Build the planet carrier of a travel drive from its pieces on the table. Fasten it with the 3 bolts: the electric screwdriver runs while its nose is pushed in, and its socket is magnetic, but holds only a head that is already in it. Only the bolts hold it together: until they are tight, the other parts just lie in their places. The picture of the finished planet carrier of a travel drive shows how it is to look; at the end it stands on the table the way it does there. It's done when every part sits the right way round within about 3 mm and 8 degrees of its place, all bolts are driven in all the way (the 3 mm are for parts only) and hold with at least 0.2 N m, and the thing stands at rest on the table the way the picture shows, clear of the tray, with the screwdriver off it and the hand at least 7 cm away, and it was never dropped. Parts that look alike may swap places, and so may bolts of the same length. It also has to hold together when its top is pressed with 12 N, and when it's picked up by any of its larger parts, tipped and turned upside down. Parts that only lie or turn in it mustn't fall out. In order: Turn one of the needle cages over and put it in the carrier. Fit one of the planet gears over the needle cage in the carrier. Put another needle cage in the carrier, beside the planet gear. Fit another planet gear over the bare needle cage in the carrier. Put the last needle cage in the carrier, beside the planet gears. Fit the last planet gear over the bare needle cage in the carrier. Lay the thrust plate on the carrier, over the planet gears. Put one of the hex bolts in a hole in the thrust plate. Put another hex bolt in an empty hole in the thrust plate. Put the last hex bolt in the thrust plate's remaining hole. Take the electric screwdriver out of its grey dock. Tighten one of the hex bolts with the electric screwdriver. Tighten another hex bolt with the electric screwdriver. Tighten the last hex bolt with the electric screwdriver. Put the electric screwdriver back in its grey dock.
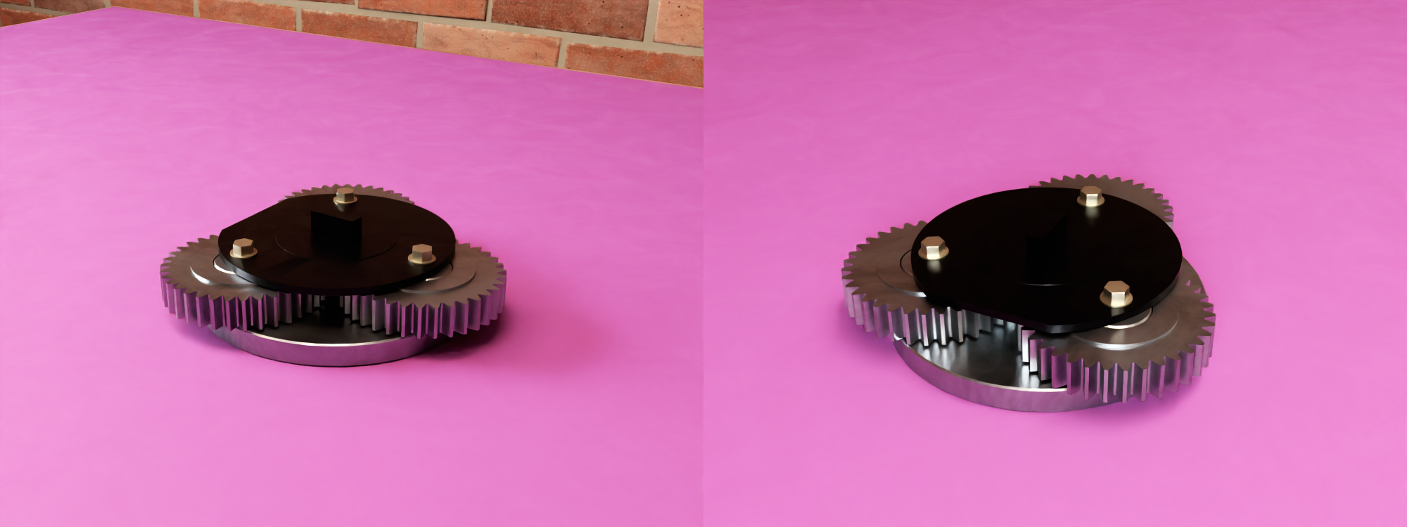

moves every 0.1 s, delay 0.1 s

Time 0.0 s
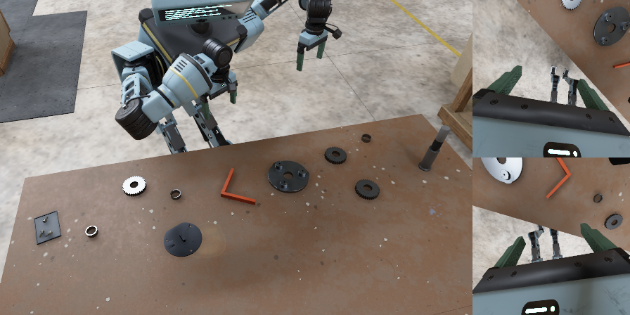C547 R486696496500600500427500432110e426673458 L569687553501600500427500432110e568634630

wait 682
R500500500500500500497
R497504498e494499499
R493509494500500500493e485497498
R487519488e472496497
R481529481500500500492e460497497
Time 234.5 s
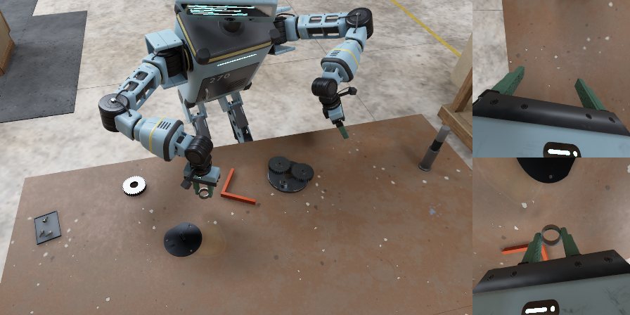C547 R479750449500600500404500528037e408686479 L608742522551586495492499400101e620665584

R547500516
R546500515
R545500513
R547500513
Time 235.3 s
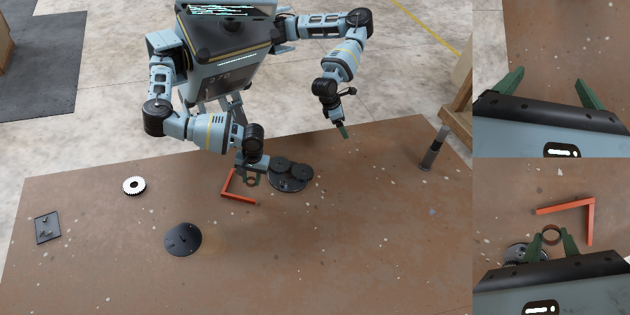C547 R518749461500600499404500528037e445686476 L608742522551586495492499400101e619665584

R548498514
R545503513
R541508511
R528512507
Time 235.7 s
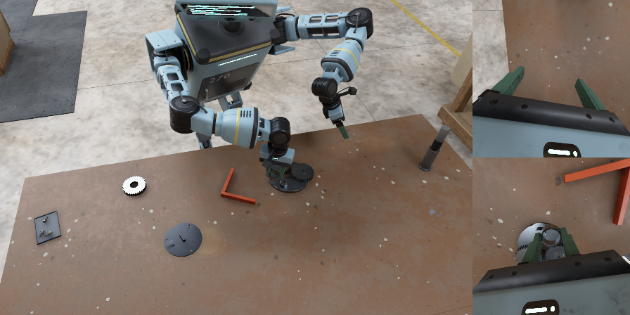C547 R540750468499600499404500528037e465687481 L608742522551586495492499400101e619665584

R513515503
R503512501
R500505500
hold
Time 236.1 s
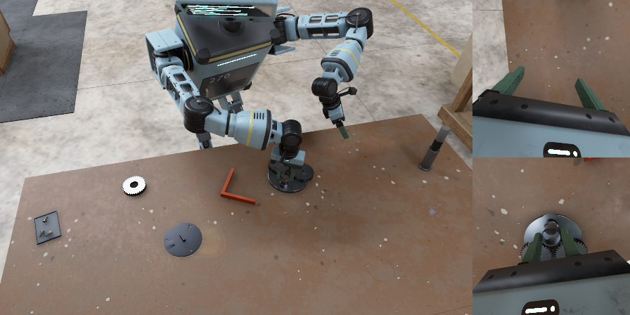C547 R544755469500600499404500528037e469690483 L608742522551586495492499400101e619665584

hold
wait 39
R500501500
R500504499
R500506499
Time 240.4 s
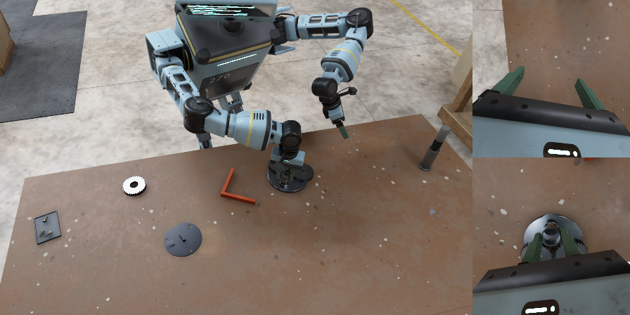C547 R544756469500600499404500528037e469690483 L608742522551586495492499400101e620665584

R500506499
R499505500
R499504500
R500505500
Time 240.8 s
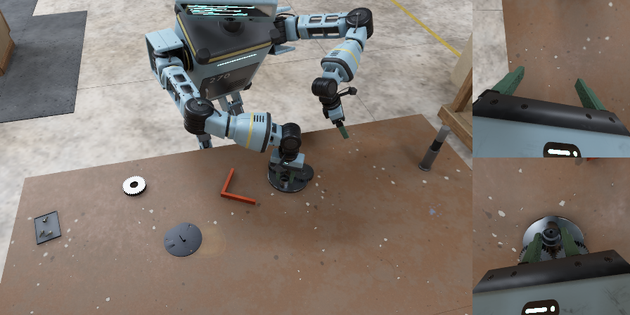C547 R544758468500600499404500528037e469692483 L608742522551586495492499400101e620665584

R501505500
R501506500
R500506500
R500506500
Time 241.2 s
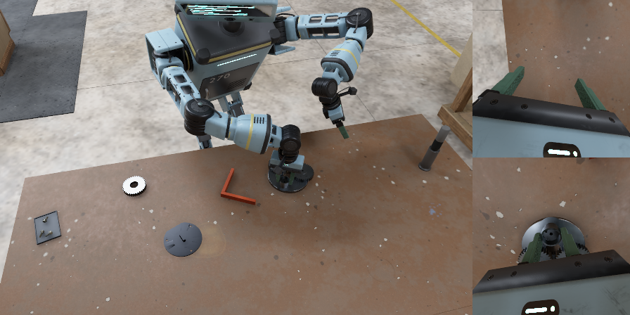C547 R544760468500600499404500528037e469693483 L608742522551586495492499400101e620665584

R500505500
R500505500
R500505499
R500505499
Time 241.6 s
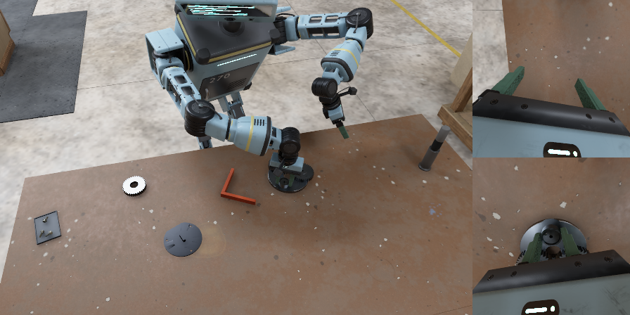C547 R544763468500600499404500528037e469694483 L608742522551586495492499400101e620665584

R499505500
hold
R499503500
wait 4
R499503500500500500517
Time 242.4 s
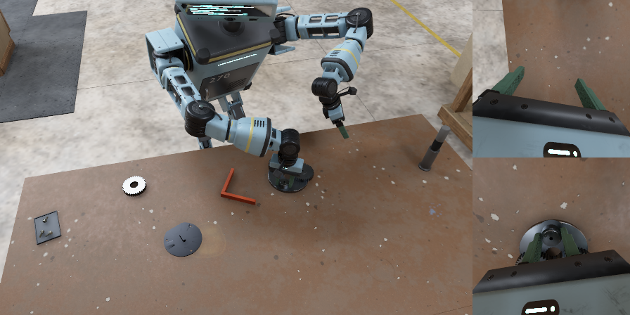C547 R544764468500600499404500528037e469695483 L608742522551586495492499400101e620665584

hold
hold
hold
hold
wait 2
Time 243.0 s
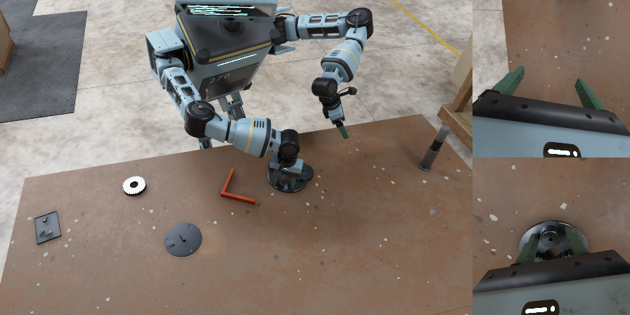C547 R544764468500600499404500528054e469695483 L608742522551586495492499400101e620665584

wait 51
R500498500
R500491499
R499480498
R493469499
R483466500500500500505
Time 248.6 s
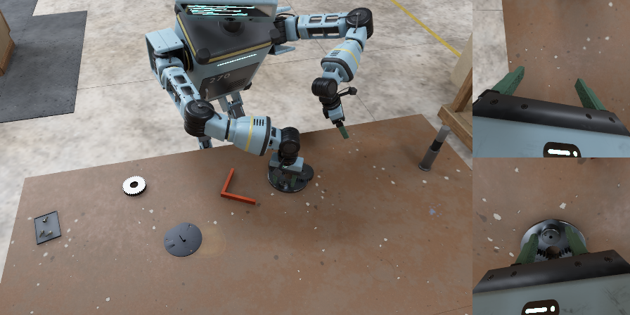C547 R543758468500600499404501528054e467691482 L608742522551586495492499400101e620665584

R467478500
R453492500501500500508e453490485
R447500500
R448502500500500501504
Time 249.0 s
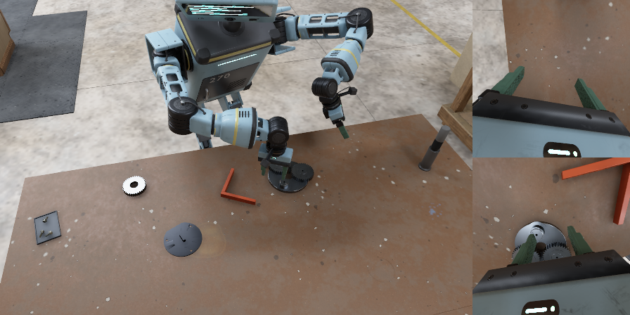C547 R527750468501600499404501528063e448686476 L608742522551586495492499400101e619665584

R450502500500500501500
R450501499501500500504
R449502500501500500500
R448503502501500501504
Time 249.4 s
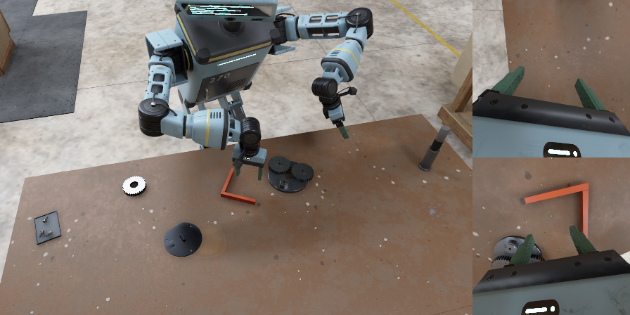C547 R505751468501600499404501528071e426686475 L608742522551586495492499400101e620665584

R449504501
R451504500500500500504e453498511
R449503501
R447502501500500501504
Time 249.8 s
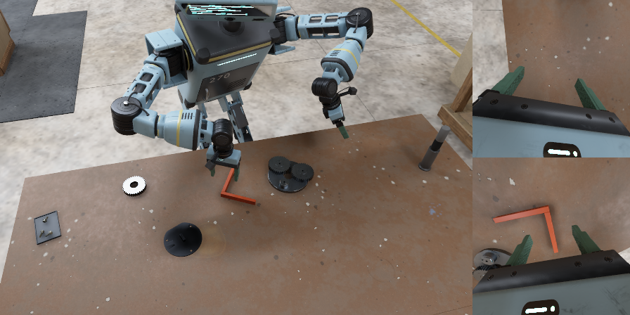C547 R483752468501600499404501528078e404685480 L608742522551586495492499400101e619664584

R446504501
R447504501501500500504
R449503500
R450503499500500501504
